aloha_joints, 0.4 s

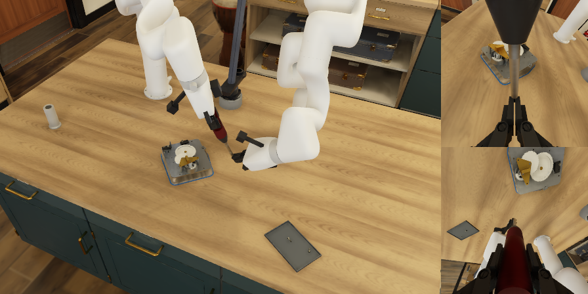R joints 35 29 11 70 14 82 103, 452 138 1048, -25 23 -94, -85 -51 10, 36. L joints -27 5 18 144 58 66 -128, 401 211 869, -9 -81 -58, -97 -7 25, 2. Camera 1240 533 1739, -67 -31 -68, -43 90 0
[-0.470, 0.082, 0.322, 2.516, 1.006, 1.153, -2.242, 0.02, 0.607, 0.505, 0.199, 1.230, 0.249, 1.435, 1.793, 0.41]

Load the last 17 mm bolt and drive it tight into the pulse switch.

[-0.470, 0.080, 0.322, 2.516, 1.006, 1.155, -2.241, 0.19, 0.604, 0.501, 0.201, 1.234, 0.254, 1.436, 1.789, 0.23]
